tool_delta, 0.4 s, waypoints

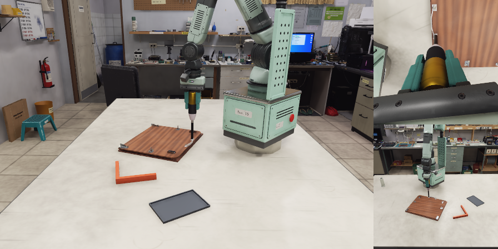R 26 317 1147, 0 100 -1, -98 0 21, 34. Camera 487, 0 33 94, 100 -1 0

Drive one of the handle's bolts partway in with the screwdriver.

R500499494500500493466
